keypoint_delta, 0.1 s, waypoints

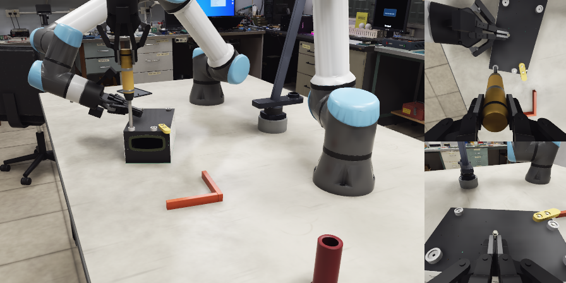R -229 350 1139, 91 40 8, 9 0 -100, 2. L -220 170 1041, 0 100 0, 98 0 20, 30. Camera 471, 0 36 93, 100 -1 0

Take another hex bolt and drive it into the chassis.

R500500500500500496499500505 L500502500471500494529500506
